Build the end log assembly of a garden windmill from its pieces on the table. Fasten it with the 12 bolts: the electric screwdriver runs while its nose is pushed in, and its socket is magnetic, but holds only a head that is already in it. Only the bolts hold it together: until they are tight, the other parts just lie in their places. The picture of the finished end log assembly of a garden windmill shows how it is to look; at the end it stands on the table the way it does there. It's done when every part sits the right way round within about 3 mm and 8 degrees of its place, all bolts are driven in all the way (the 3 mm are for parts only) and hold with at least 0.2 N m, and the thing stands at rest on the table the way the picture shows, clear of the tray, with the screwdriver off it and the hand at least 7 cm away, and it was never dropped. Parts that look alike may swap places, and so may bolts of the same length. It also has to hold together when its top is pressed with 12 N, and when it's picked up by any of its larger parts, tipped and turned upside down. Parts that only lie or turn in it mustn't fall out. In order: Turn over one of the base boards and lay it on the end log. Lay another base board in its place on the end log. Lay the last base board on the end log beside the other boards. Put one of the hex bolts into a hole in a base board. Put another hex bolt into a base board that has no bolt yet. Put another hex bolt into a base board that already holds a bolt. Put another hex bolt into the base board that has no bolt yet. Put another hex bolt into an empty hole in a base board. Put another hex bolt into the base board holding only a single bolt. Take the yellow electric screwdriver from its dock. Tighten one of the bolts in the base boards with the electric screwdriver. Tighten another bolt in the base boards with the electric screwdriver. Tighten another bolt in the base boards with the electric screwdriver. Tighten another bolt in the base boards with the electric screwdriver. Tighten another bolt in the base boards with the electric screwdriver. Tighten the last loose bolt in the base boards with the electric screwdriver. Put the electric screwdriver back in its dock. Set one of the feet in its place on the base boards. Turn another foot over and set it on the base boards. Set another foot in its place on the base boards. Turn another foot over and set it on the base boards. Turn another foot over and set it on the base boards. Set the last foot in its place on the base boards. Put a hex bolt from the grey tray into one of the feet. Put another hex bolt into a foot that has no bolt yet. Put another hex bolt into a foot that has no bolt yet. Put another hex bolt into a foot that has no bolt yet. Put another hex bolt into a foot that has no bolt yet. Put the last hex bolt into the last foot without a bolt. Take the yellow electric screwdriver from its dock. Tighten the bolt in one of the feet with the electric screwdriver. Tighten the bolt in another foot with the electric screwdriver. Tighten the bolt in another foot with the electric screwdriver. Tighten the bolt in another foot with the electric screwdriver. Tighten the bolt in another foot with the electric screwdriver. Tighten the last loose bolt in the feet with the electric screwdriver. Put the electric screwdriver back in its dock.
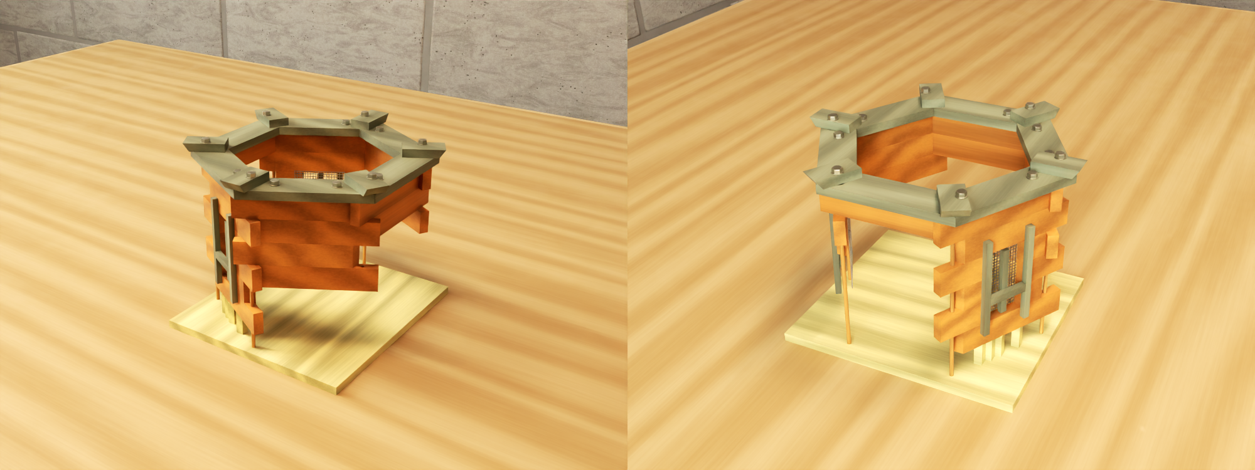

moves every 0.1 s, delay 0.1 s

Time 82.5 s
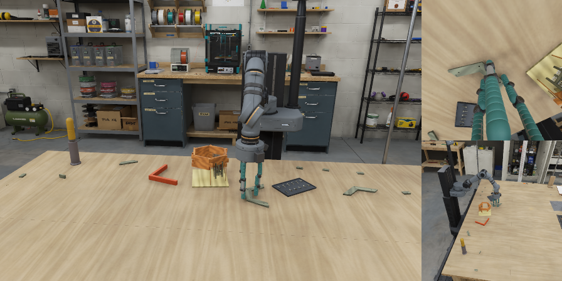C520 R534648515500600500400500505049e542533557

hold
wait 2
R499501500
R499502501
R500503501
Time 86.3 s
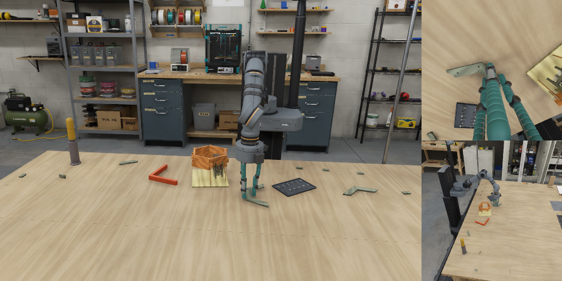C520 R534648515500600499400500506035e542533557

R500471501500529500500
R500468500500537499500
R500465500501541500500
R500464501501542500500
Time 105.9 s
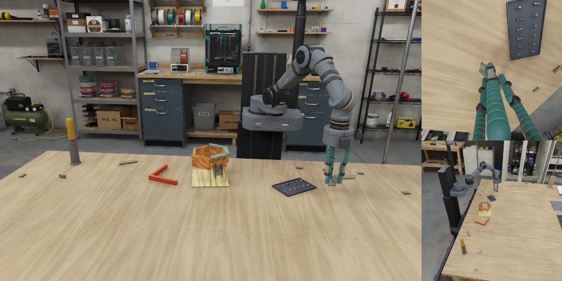C520 R611633515501600499412501548035e593528562

R454483491500483500500
R452483492500482500500
R452483494500482501500
R452483495500483501500
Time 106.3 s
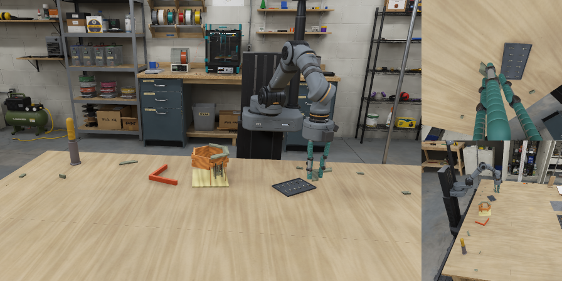C520 R590626511502600499403502523035e579524563

R453483497500483500500
R452482499500483500500
R452481501500483500500
R453480503500482500500
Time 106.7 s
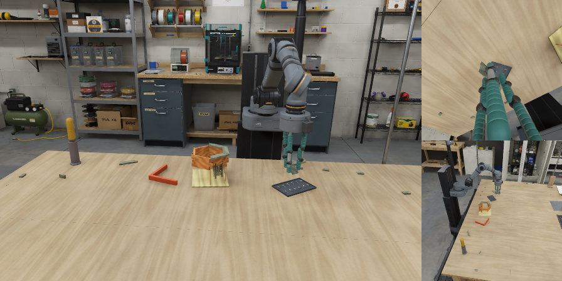C520 R569618510502600499400502497035e565522565

R454481504500482500500
R454482505500483501500
R454486508500483501500
R453492511500483500500
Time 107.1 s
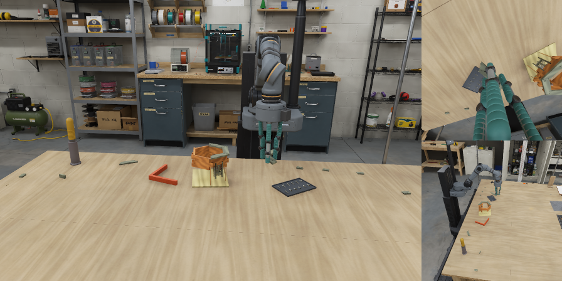C520 R549610512502600499404501471035e553519569

R452498513500483500500
R452501515500482500500
R452501518500482500500
R451500519500483501500
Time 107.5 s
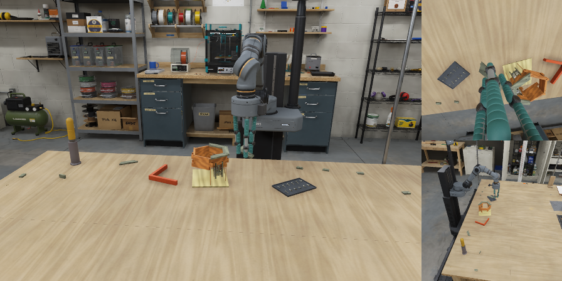C520 R528608518502600499415501447035e541519574

R452500520500483501500
R454500522500483500500
R456500523500483500500
R456500523500483500500
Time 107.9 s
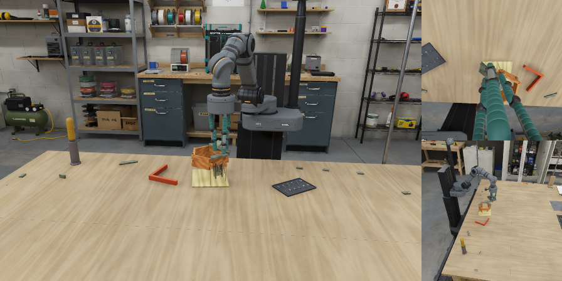C520 R507608527502600499432501427035e529518579

R462505520500485501500
R472513515500488501500
R485517508500491501500
R495517502
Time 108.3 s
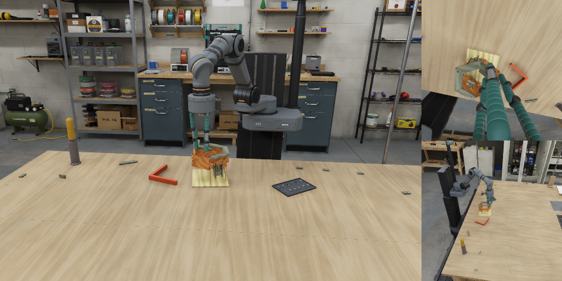C520 R491611536502600499450500413035e519519584

R499513500
hold
hold
hold
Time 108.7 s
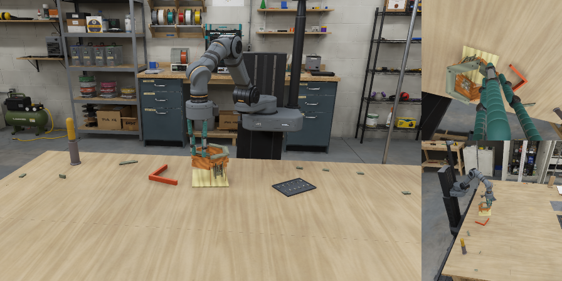C520 R490616536502600499453500412035e518520583

hold
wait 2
R501501500
R502502499500499499500
R502502498
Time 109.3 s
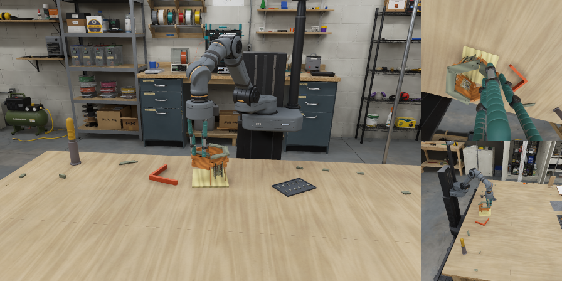C520 R490616536502600499453500411035e518520583

R501502498
R501502499
hold
R500502500
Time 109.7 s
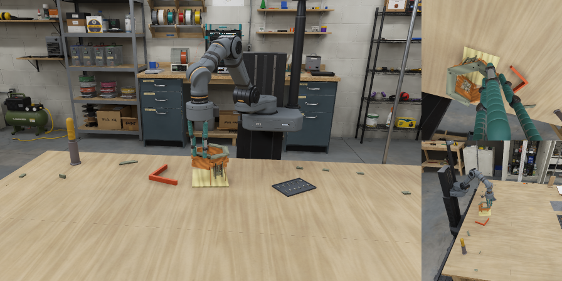C520 R490617536503600499454500411035e517521583

hold
R500502500
R500502501
R500502501
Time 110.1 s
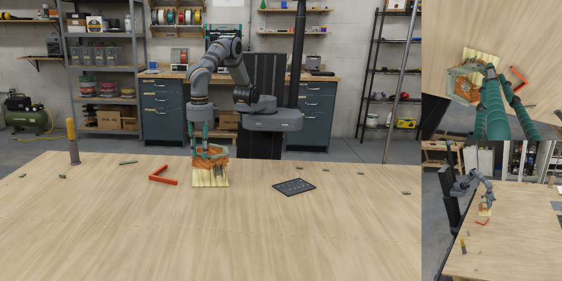C520 R490618536503600499454500411035e517521582

R500502500
hold
R500502500
R500502500
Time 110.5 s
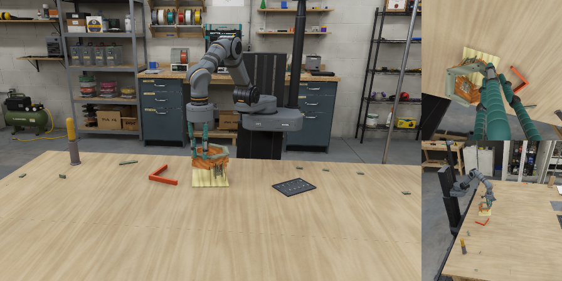C520 R490618536502600499454501411035e517521582

R501502500500500500500
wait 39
R501501500
hold
R501501500500500501515
R501501500500500501511
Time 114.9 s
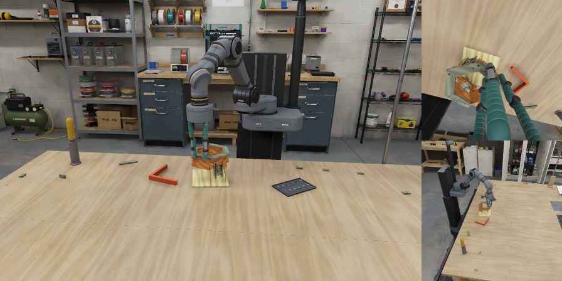C520 R491619536502600499454500411035e517521582

R501501500501500500500
hold
R499499500
R500497500
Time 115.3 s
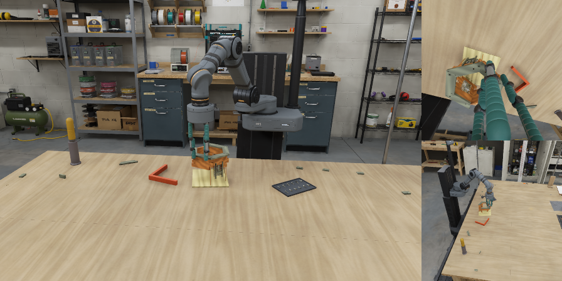C520 R491619536502600500454501411046e518521582

R500495500
R500492499
R499489499
R499487500
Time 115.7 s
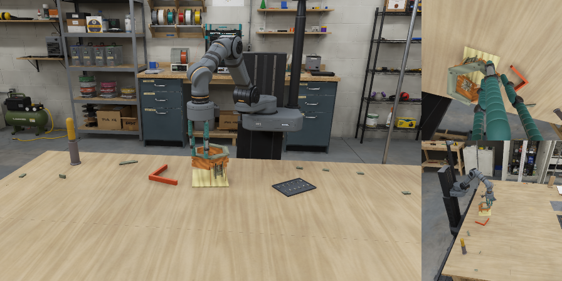C520 R491616536502600500454501411046e518521582

R499485501
R500484500
R500484500
R500488500
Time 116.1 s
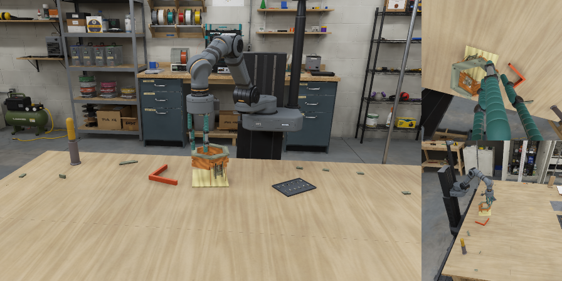C520 R491609536502600500454501411046e519519584

R501492501
R501496500
hold
hold
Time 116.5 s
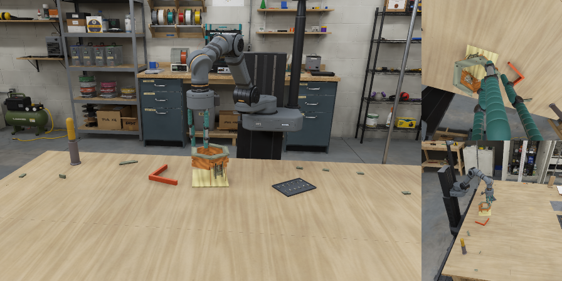C520 R491606536502600500454501411046e519519585

hold
B500499500
B500491500
B501476500
B501460500
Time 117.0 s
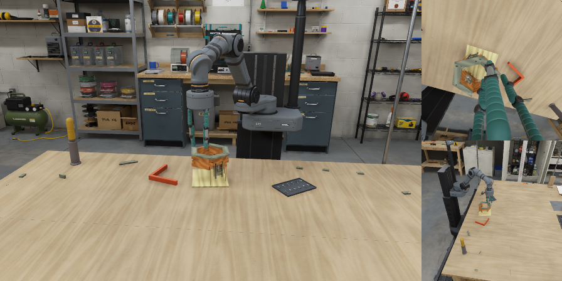C520 R490606536502600500454501411046e518519585

B500451500
B500451500
B500459500
B500473500
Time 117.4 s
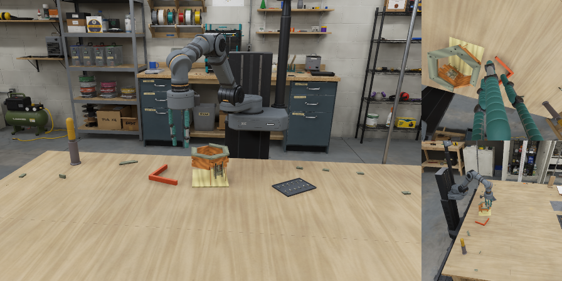C520 R470606538502600500454501411046e499519586

B500489500
hold
hold
hold
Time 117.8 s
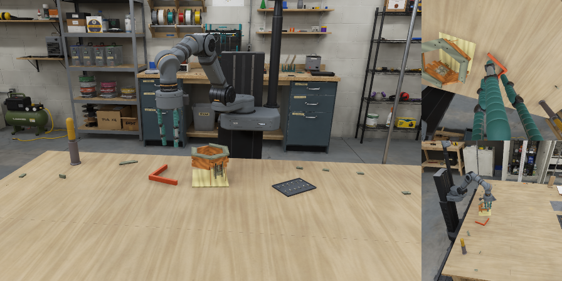C520 R463606539502600500454501411046e492519587

hold
hold
hold
hold
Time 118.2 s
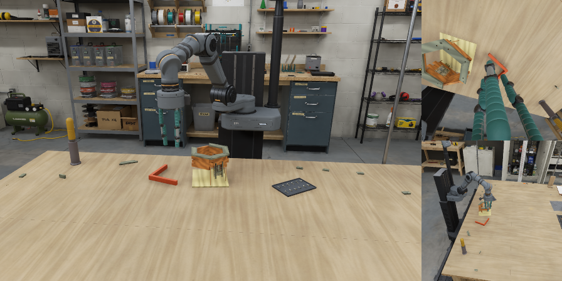C520 R463606538502600500454501411046e492519587

hold
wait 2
R499497501500500500503
R495491502500501500500
R487491506500505500500
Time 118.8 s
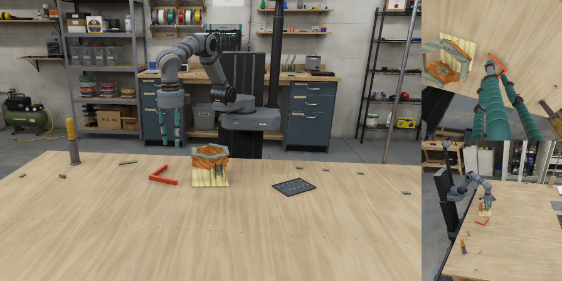C520 R463605539502600500454501411049e492519587

R474502512500511500500
R464513517501517500500
R459518519501520500500
R459520521500520501500
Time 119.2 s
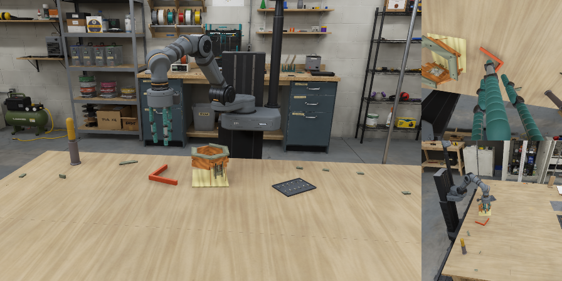C520 R451607545502600501438502422049e487520589

R459521524500520501500
R459522526500520501500
R459522526500520501500
R461522526500520501500
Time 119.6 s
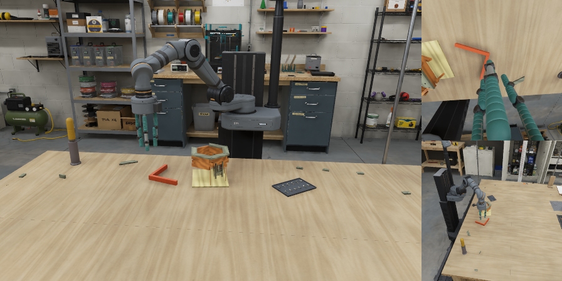C520 R433617555502600500417502444049e475525592

R462522528500520501500
R463522529500520501500
R462521532500521501500
R464521534500520501500
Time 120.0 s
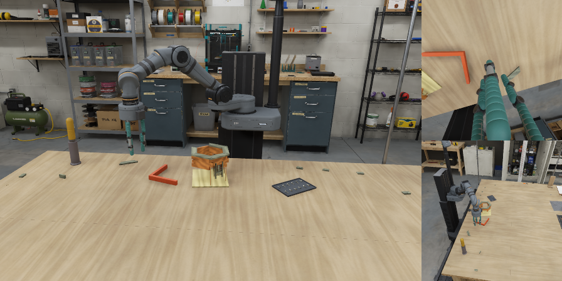C520 R417626568501600500404502472049e463531597

R467522534500519501500
R471521531500518501500
R476518527500516501500
R481514521500513501500
